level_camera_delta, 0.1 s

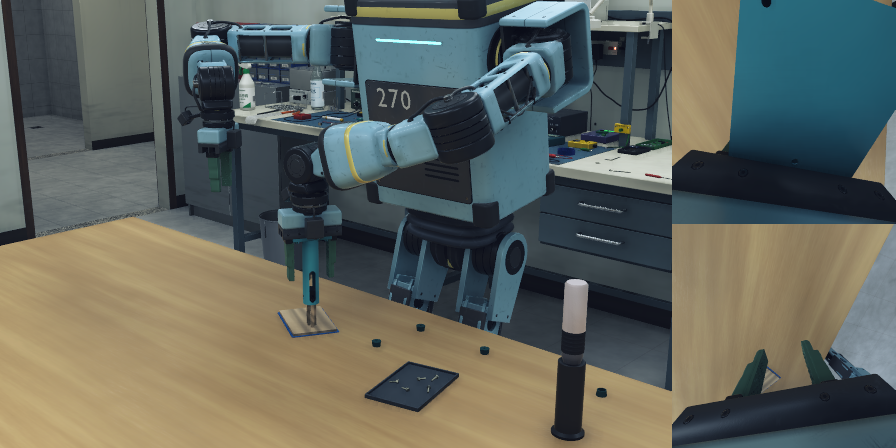R -246 417 1839, 1 100 0, 27 0 96, 48. L -55 536 1601, -1 100 1, 97 0 26, 65. Base. Camera 650, 0 27 96, 100 1 0

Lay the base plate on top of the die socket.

R499501499500500500500 L503520498499494499490 B500500500
